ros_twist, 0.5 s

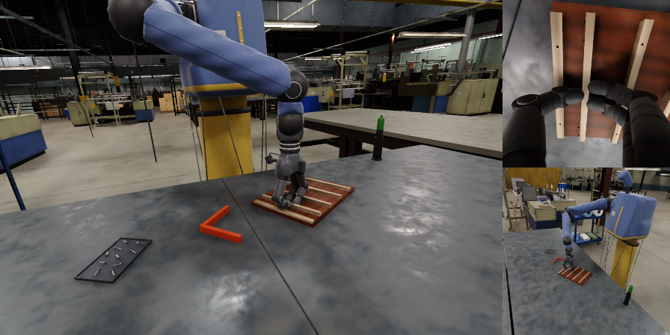R 724 13 15, -1 -1 -100, -51 86 -1, 4, tips 0 -15 158, 15 11 160, -15 11 160. Base. Camera 1343 -292 374, -91 27 -31, 30 95 -6

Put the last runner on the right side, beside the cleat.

twist: {linear: {x: 0.001, y: -0.001, z: 0.055}, angular: {x: 0.00, y: 0.00, z: 0.00}}
gripper: {position: 0.000}
thumb: {thumb_x: 0.000, thumb_y: 0.002, thumb_z: -0.002}
index: {index_x: 0.000, index_y: -0.002, index_z: -0.001}
middle: {middle_x: 0.000, middle_y: -0.003, middle_z: -0.001}
cmd_vel: {linear: {x: 0.000, y: 0.000}, angular: {z: 0.000}}
